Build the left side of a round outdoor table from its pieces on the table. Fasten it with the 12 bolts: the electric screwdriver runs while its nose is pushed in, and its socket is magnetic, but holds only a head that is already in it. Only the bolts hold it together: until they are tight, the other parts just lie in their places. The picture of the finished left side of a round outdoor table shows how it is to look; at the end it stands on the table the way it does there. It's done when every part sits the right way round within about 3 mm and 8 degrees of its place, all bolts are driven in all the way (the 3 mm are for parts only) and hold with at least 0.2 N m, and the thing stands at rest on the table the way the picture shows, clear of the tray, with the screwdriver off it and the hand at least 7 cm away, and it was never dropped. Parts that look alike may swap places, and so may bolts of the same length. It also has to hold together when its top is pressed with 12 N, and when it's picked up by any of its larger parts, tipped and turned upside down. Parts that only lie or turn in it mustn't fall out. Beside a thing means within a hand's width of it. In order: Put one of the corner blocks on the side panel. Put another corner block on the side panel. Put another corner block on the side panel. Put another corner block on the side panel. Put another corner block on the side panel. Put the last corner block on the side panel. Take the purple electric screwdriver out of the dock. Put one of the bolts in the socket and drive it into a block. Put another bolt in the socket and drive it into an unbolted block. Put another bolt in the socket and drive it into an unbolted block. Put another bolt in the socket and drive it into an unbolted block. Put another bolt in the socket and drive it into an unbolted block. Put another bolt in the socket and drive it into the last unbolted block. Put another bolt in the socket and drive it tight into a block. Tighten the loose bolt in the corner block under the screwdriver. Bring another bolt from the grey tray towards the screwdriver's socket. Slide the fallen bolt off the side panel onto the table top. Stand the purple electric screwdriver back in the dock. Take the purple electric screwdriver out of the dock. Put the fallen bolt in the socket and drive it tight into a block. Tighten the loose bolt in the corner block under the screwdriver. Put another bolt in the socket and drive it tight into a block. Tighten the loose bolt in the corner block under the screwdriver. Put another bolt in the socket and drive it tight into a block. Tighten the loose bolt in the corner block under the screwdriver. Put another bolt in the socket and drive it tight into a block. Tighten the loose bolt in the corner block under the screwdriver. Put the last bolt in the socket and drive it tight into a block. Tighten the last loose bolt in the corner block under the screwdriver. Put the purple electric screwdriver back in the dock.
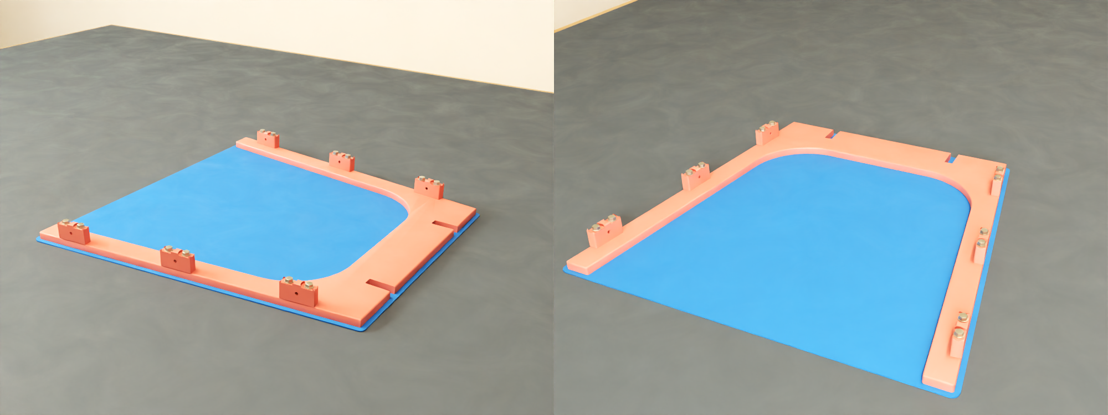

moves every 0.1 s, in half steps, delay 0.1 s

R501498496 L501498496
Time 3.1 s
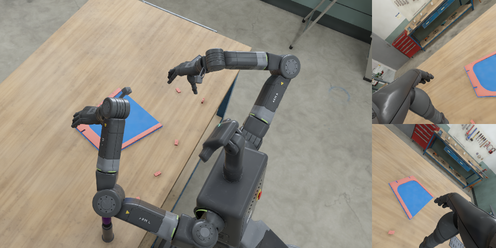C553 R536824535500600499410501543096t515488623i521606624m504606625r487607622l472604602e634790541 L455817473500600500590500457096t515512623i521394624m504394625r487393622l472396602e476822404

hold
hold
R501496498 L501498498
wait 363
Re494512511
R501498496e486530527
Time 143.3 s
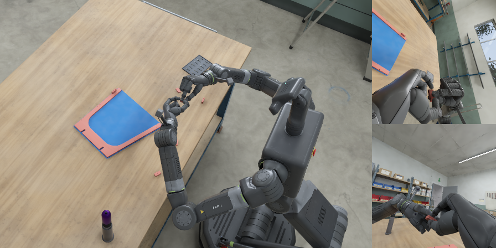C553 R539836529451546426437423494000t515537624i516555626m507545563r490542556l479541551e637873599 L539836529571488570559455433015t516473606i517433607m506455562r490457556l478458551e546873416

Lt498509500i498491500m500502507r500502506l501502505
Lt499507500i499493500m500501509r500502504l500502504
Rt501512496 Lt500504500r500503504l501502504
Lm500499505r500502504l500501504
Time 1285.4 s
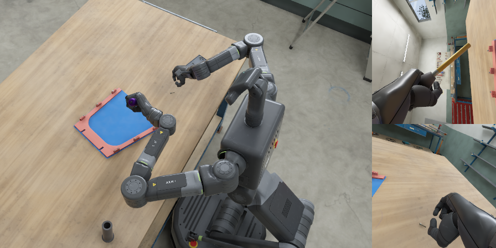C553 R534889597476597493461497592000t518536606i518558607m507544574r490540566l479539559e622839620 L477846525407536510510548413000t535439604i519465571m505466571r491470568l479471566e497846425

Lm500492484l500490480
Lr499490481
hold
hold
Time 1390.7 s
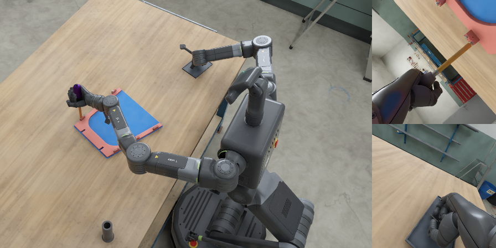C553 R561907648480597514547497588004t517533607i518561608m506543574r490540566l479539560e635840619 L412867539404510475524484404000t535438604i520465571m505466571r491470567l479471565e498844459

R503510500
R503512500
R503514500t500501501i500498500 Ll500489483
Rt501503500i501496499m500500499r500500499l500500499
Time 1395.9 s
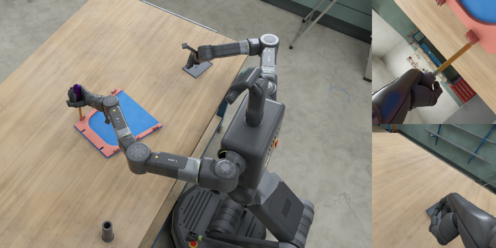C553 R548893628466593489509515598000t518542605i519553607m507545562r490543556l478542551e641837618 L412867539404510475524484404000t536438604i520465571m506466571r491470567l479471565e498844458

R446484405478446521500 L519454495507504498500
R447484407479446522500 L540450492515510497500
R447486407481448520500 L570456487524516496500
R443486405478448521500 L595460485531522497500
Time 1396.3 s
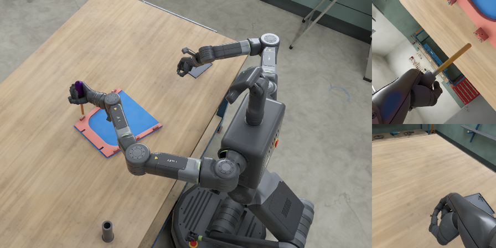C553 R537890609462585463471527592000t518542605i519553607m507545562r490543556l478542551e641836618 L416860539403511478521488403000t535438604i520465571m505466571r491470567l479471565e497842454

R442488406478446521500 L612464480537524496500e493520407
R442490409478446521500e454512506 L615466475539526496500m500491486l499490483
R443490412479448522500 L614468474538526495500
R441488411479448522500 L614466474538526495500
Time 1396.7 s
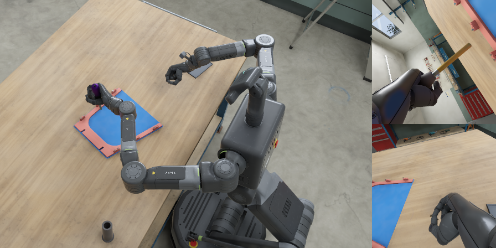C553 R526887590469572438437533570000t518542605i519553607m507545562r490543556l478542551e634839619 L436853537401516497504510401000t535438604i520465571m505466571r491470567l479471565e496845436

R441488408479448519500 L614466477538526495500e516532436
R438484405479448519500 L616468478539528496500
R441484414481452520500 L612472480538526498500
R450488426483460517500 L610482482537526496500e523548462
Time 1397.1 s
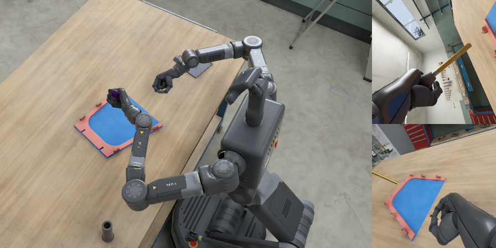C553 R516885573483561422415531542000t518542605i519553607m507545562r490543556l478542551e620844619 L456848534403517517489532406000t535438604i520465571m505466571r491470567l479471565e499852422

R463490441487468513500 L597500499529520496500
R474492456492478509500 L574520517521514496500
R484494472495486506500 L547530528
R490494484496492505500 L526530529
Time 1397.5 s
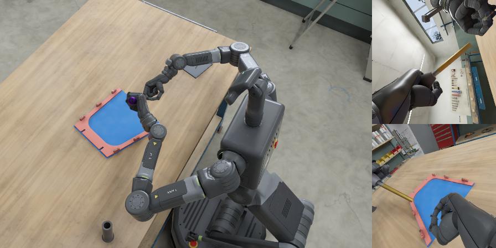C553 R507882558500550414404524514000t518542605i519553607m507545562r490543556l478542551e607851616 L478847533408512536475554419000t535438604i520465571m505466571r491470567l479471565e503862419

R495494491497494503500i503486491 L514522521
R498496493 L508514512
L506506505500502500500r499490484
Rt503516488
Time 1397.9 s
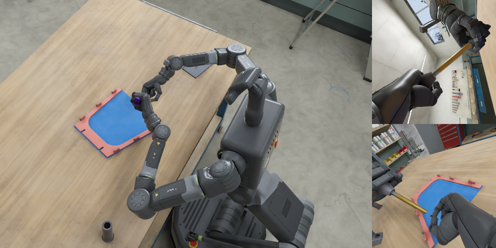C553 R505881556503549413403522509000t518542605i519553607m507545562r490543556l478542551e604853615 L481852538408512537475555420000t535438604i520465571m505466571r491470567l479471565e504868423

R501496498 Ll500489482
L503498500m500491486
hold
hold
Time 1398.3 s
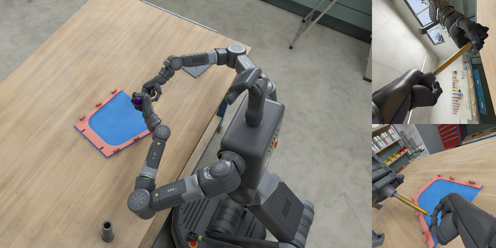C553 R505881556503549413403522509000t518542605i519553607m507545562r490543556l478542551e604853615 L481852539408511538474555421000t535438604i520465571m505466571r491470567l479471565e505868423

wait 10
L501496498
hold
hold
L508498496499496504500
L517498495500492510500
L518500497500494510500
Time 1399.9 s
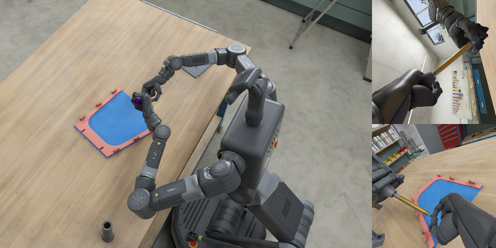C553 R505881556503549413403522509000t518542605i519553607m507545562r490543556l478542551e604853615 L482852539408510537474554420000t535438604i520465571m505466571r491470567l479471565e505869424

Ll499490483
hold
hold
L503498500
hold
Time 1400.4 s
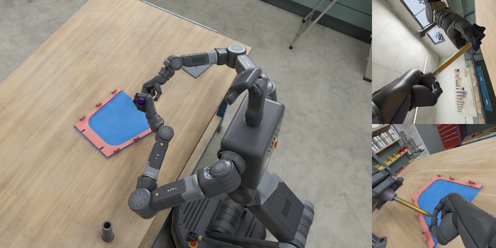C553 R505881556503549413403522509000t518542605i519553607m507545562r490543556l478542551e604853615 L484852538406506535473553420000t535438604i520465571m505466571r491470567l479471565e506870425

Rt504517487
L501498498
hold
L500498497
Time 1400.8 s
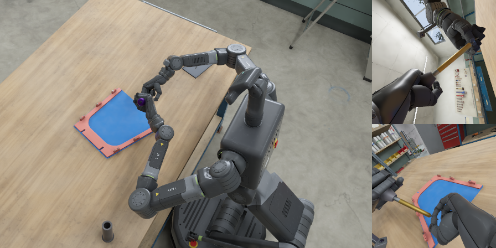C553 R505881556503549413403522509000t518542605i519553607m507545562r490543556l478542551e604853615 L484853539406506535473553420000t535438604i520465571m505466571r491470567l479471565e506871425

L501498496
L501498496500498500500i501491487
L505498497
hold
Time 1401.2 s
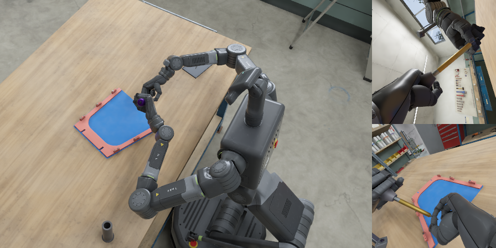C553 R505881556503549413403522509000t518542605i519553607m507545562r490543556l478542551e604853615 L484853538406506534474553419000t535438604i520465571m505466571r491470567l479471565e506871425

L504496498
L503496500e496492502
Ll500489482
L502496501
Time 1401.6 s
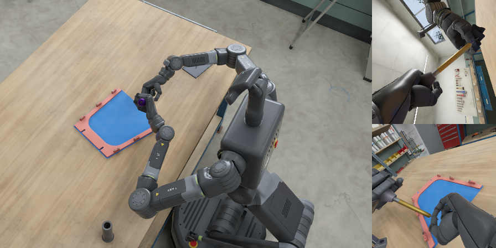C553 R505881556503549413403522509000t518542605i519553607m507545562r490543556l478542551e604853615 L484853538406505534474553419000t535438604i520465571m505466571r491470567l479471565e506871425

hold
L500496500
L500498500i501491486
L500498500r498490484
hold
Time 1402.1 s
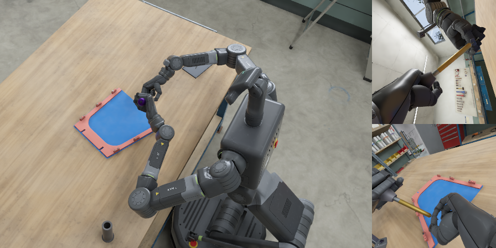C553 R505881556503549413403522509000t518542605i519553607m507545562r490543556l478542551e604853614 L484853539406506534474553419000t535438604i520465571m505466571r491470567l479471565e505870426

Ri503487492
hold
hold
hold
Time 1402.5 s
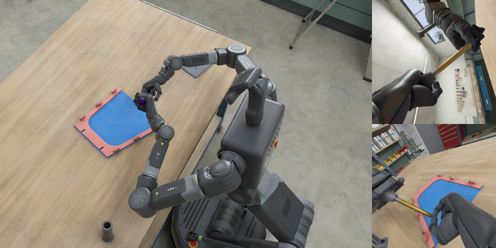C553 R505881556503549413403522509000t519542605i519552606m507545562r490543556l478542551e604853615 L484853539406506534474553419000t535438604i519465571m505466571r491470567l479471565e505870426

Rt501516490i503486491
Lr499489484l499490482
Ri503485490
Rt502516488
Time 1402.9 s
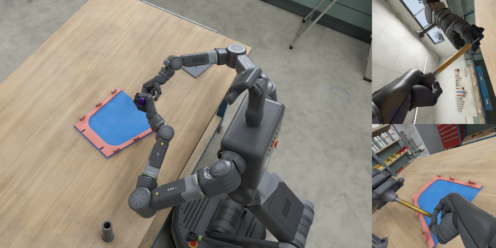C553 R505881556503549413403522509000t519543606i519552607m507545562r490543556l478542551e604853615 L484853539406505534474553419000t535438604i519465571m505466571r491470567l479471565e505870426

Ri504484489
Li502491486
Rt501512491i502488492m500499502r500500501l500500501
Rt500502497i501498497m500500504r500500504l501498505
Rt499492501i499507500m500499508r500499506l501497506
Rt499490502i499509501r500498508l501498507
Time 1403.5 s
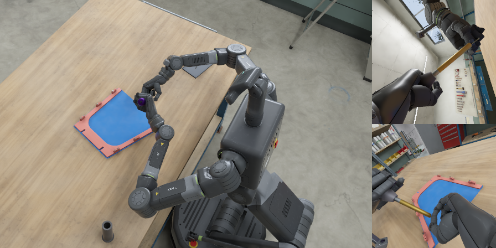C553 R505881556503549413403522509000t519543605i520552607m507545565r490543558l478540553e604853615 L484853539406505534474553419000t536438604i520465571m505466571r491470567l479472565e505870426

Rm500500506 L501498498
Rt499495500i499504501m500500502r500498503
Rm500500504r500500502l500500501 Lr499489484l500489482
Rr500500501l500500501
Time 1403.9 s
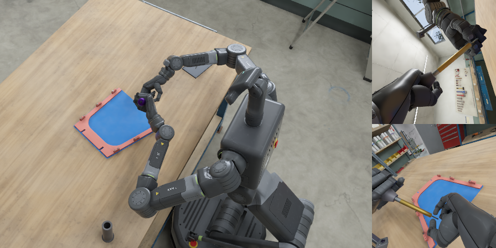C553 R505881556503549413403522509004t518534607i518560608m507544572r490540565l479539559e604853614 L484853539406505534474553419000t536438604i520465571m505466571r491470567l479472565e506870426

Rm500500502r500500501
hold
hold
Li501491486m500492485
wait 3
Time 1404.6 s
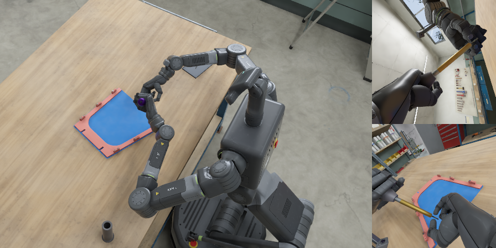C553 R505881556503549413403522509004t517533606i518561608m507544574r490540566l479539560e604853614 L484853539406505534474553419000t535438604i520465571m506466571r491470567l479471565e506871426

hold
Lm500491486
hold
hold
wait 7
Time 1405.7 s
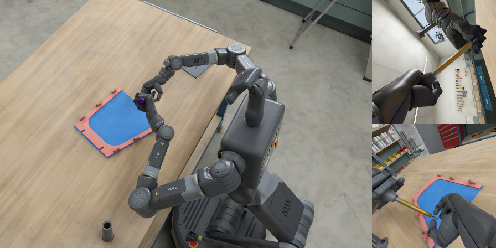C553 R505881556503549413403522509004t517533606i518561608m507544574r490540566l479539560e604853615 L484853539406505534474553419000t535438604i520465571m506466571r491470567l479471565e506871426

hold
hold
Ll499490483
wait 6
Lm500491487
hold
hold
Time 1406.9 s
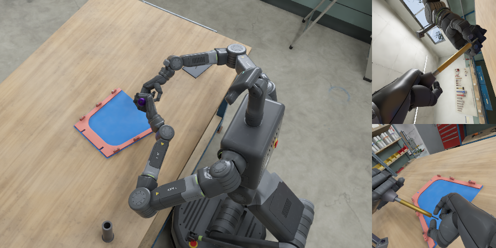C553 R505881556503549413403522509004t517533606i518561608m507544574r490540566l479539560e604853614 L484853539406505534474553419000t535438604i520465571m506466571r491470567l479471565e506871426

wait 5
Ll500489482
R503498505 L501490493
R503498518i500499500 L499482486
R516490534507498501500t500501499i500498499 L495474475496498499500
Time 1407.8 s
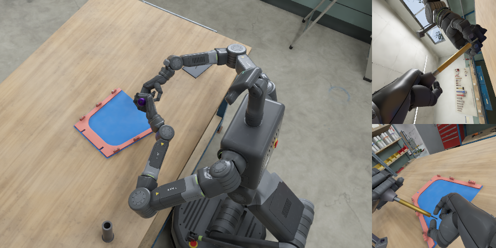C553 R505881557503549413403522509004t517533606i518561608m507544574r490540566l479539560e604853615 L484852538406505534474553419000t535438604i520465571m506466571r491470567l479471565e506870426

R533480545516498503500t501506498i501494498m500500498r500500498l500500498 L492470465487494500500i501492485
R551466555526496506500t501511495i502491495m500500497r500500497e552456522 L492476460473486501500
R565454563535496508500t501512494i502490494m500500497r500500497l501500497 L492494462460478501500
R574446568541496510500t501508496i501493496m500500497r500500497l501501497 L492508468453474501500
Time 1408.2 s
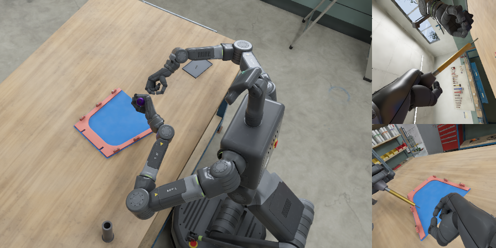C553 R512877566503559419402518510000t518540603i519554605m507544572r490540564l479539558e611848617 L482848532404508527479543412000t535438604i520465571m506466571r491470567l479471565e503864421

R577444568542496509500t500495503i499505504m499500502r500500502l500500502 L493514471450472501500e479454526
R578446566542494509500r500500502l500500502 L494516472450472501500
R578446563542494509500m500499503l500499502 L494516472450472501500
R574450558541494507500m500500502r500500502l500500501 L493518474453474501500m499491487
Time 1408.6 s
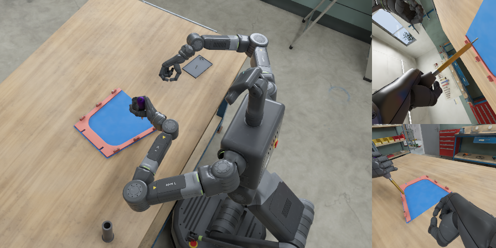C553 R527868581500580440401509511000t518538605i519557607m506544573r490540565l479539559e626838620 L480852525401512505496511401000t535438604i520465571m506466571r491470567l479471565e499856425

R562454548533496507500 L493520477459476500500
R548464536527496504500r500500501 L495526483470482499500
R534472528520498504500 L498530490483490499500
R523482519514498501500 L498526496
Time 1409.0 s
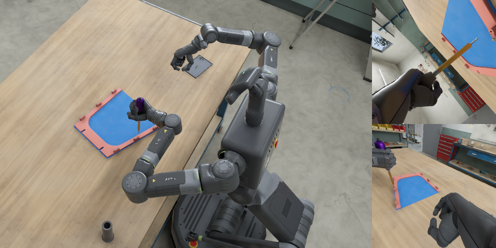C553 R538861590498590457401502510000t518536606i519558608m506544574r490540566l479539559e639833619 L479856521401510489509486401000t535438604i520465571m505466571r491470567l479471565e498853432

R517488511509498502500 L500520497i501491486
R510492503 L501510498l499490483e502500501
R507496501503500500500 L503506497
hold
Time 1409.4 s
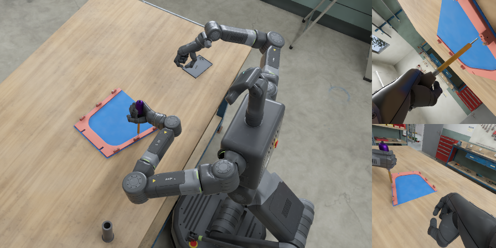C553 R541859594497593464400500509000t518536606i519558608m506544574r490540566l479539559e643832618 L479861521401510488511483402000t535438604i519465571m505466571r491470567l479471565e498854433

hold
R501496498 L500498497m500491486
hold
R500496497502500501500
hold
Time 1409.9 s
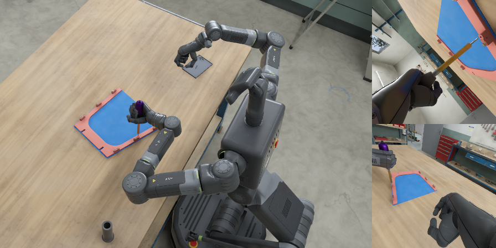C553 R541859594497593464400501509000t518536606i519558608m506544574r490540566l479539559e643832618 L479862521401510488511484402000t535438604i519465571m505466571r491470567l479471565e498854433

hold
R503498497
hold
Ll500490482
hold
hold
Lm500491487
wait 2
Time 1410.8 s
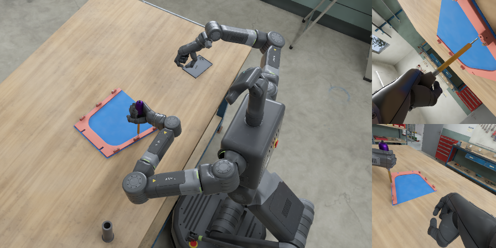C553 R541859594497594465400500509000t518536606i519558608m506544574r490540566l479539559e643832618 L479862521401510488511484402000t535438604i519465571m505466571r491470567l479471565e498854432

hold
hold
hold
Li502491486
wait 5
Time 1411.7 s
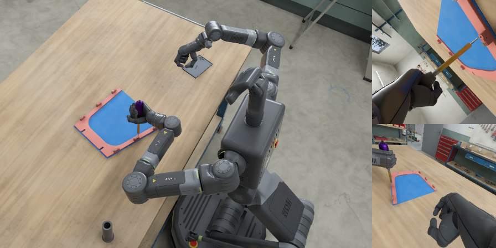C553 R541859594497594465400500509000t518536606i519558608m506544574r490540566l479539559e643832618 L479862521401510488511484402000t536438604i520465571m505466571r491470567l479471565e498854432

hold
hold
hold
hold
Li501491486
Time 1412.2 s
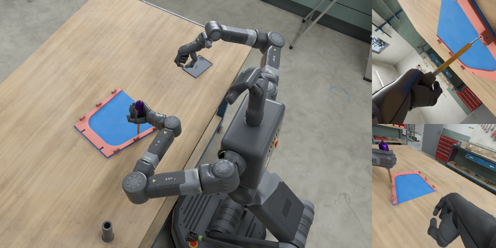C553 R541859594497594465400500509000t518536606i519558608m506544574r490540566l479539559e643832618 L479862521401510488511484402000t536438604i520465571m505466571r491470567l479471565e498854432

hold
hold
hold
hold
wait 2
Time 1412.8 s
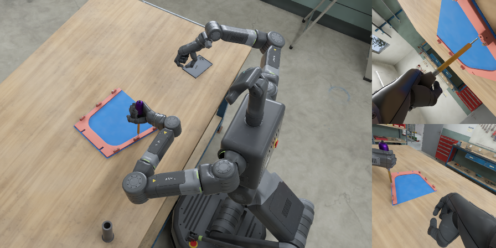C553 R541859594497594465400500509000t518536606i519558608m506544574r490540566l479539559e643832618 L479862521401510488511484402000t535438604i520465571m505466571r491470567l479471565e498854432

L501496496
L501498493
L499498492
L501498493
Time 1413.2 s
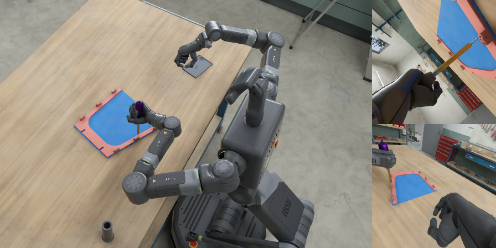C553 R541859594497594465400500509000t518536606i519558608m506544574r490540566l479539559e643832618 L479862520401510488511484402000t535438604i520465571m505466571r491470567l479471565e498854432

L503500497
L503502497
L503504497
L503502497
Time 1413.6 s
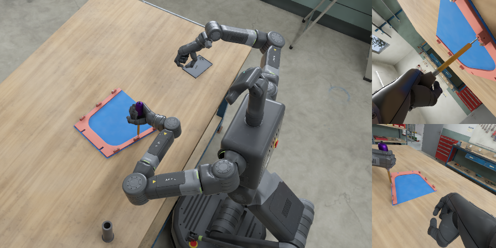C553 R541859594497594465400500509000t518536606i519558608m506544574r490540566l479539559e643832618 L479862520401510488511484402000t535438604i520465571m505466571r491470567l479471565e498855432

L501502498
L501504498
L501504498
L500506497r498489485
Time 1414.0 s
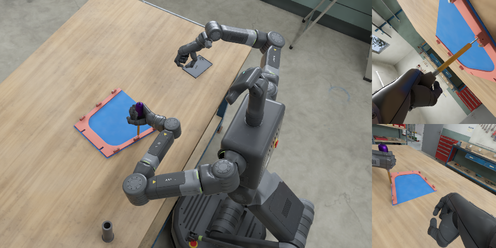C553 R542859594497594465400500509000t518536606i519558608m506544574r490540566l479539559e643832618 L479863520401510488511484402000t535438604i520465571m505466571r491470567l479471565e498855431

L500496497
Lm500491486
hold
hold
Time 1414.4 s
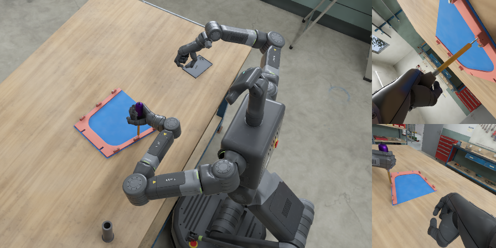C553 R541859594497594465400500509000t518536606i519558608m506544574r490540566l479539559e643832618 L479863520401510488511484402000t535438604i520465571m505466571r491470567l479471565e498855431

hold
hold
hold
hold
hold
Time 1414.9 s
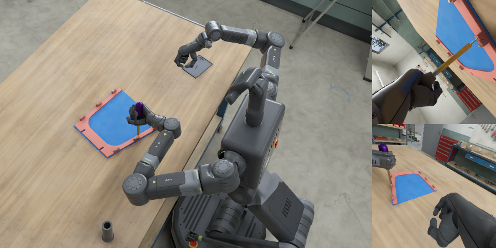C553 R541859594497594465400500509000t518536606i519558608m506544574r490540566l479539559e643832618 L479863520401510488511484402000t535438604i520465571m505466571r491470567l479471565e498855431

L498498499r499489485
hold
L500498497
L502498494
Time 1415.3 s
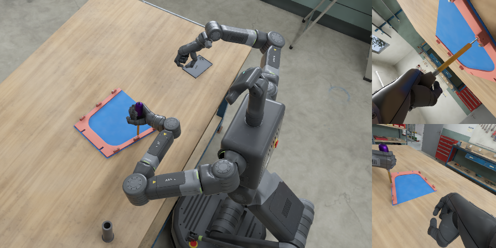C553 R542859594497594465400500509000t518536606i519558608m506544574r490540566l479539559e643832618 L478863520401510488511484402000t535438604i520465571m506466571r491470567l479471565e498855431

hold
L504498495
hold
Li501491487
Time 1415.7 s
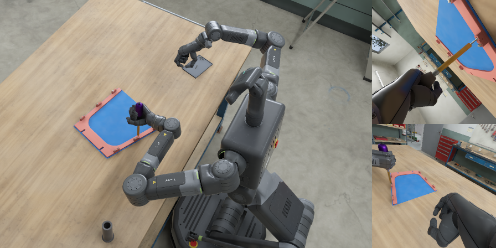C553 R542859594497594465400500509000t518536606i519558608m506544574r490540566l479539559e643832618 L479863520401510488511484402000t535438604i520465571m506466571r491470567l479471565e499855431

L503498500
L502496501
Lt499497498
L498496499
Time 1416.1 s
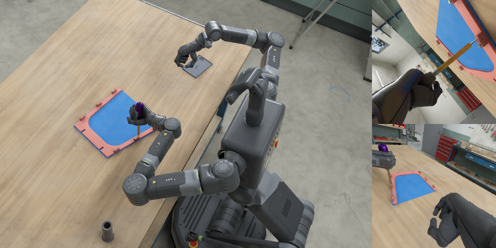C553 R542859594497594465400500509000t518536606i519558608m506544574r490540566l479539559e643832618 L479863520401510488511484402000t535438604i520465571m505466571r491470567l479471565e498855431

L500498497
hold
L501498496l500489483
hold
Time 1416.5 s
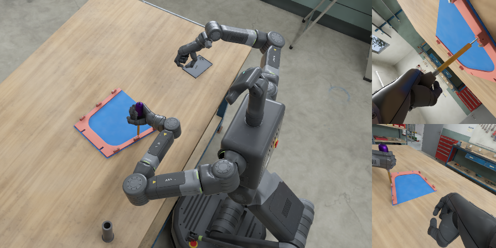C553 R542859594497594465400500509000t518536606i519558608m506544574r490540566l479539559e643832618 L479863520401510488511484402000t535438603i520465571m505466571r491470567l479471565e498855431

hold
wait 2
Ll499490483
Li502492486r499489484
hold
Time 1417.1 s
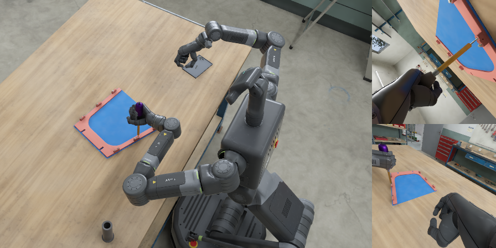C553 R542859594497594465400500509000t518536606i519558608m506544574r490540566l479539559e643832618 L479863520401510488511484402000t535438603i520464571m505466571r491470567l479471565e499855431

L501494498
L501490498
L501490498502500501500
hold
